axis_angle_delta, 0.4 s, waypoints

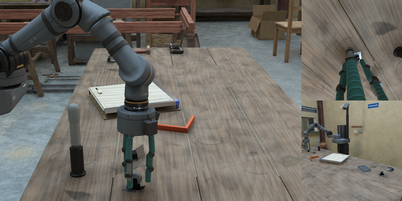R 551 -302 43, -3 -7 -100, -99 -15 4, 56. Base. Camera 586 -1400 649, 1 94 -33, 100 -1 -1

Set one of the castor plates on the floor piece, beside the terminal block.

position: 0.0 -0.1 -0.2; rotation: 0.93 -0.38 0.00 4.0
